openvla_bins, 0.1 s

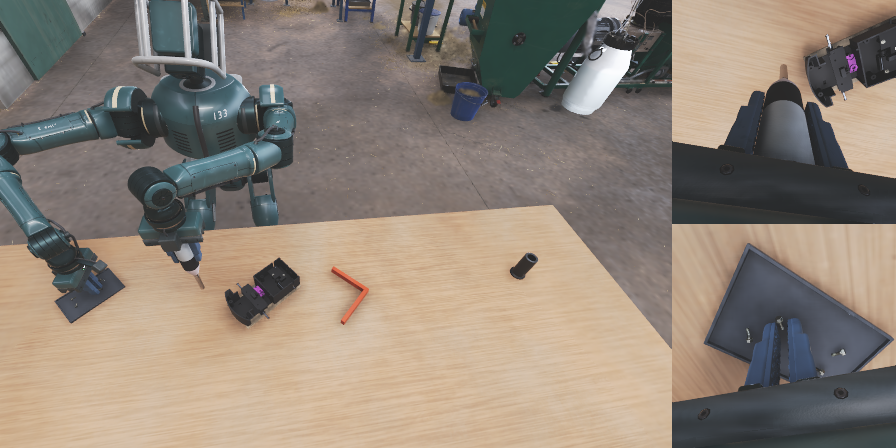R -686 183 908, -5 65 75, 9 76 -65, 9. L -338 72 723, -6 65 76, 99 -7 14, 37. Base. Camera 863, 6 -65 -75

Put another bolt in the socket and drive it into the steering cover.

127 128 129 128 128 128 22 128 128 128 128 128 128 0 128 128 128
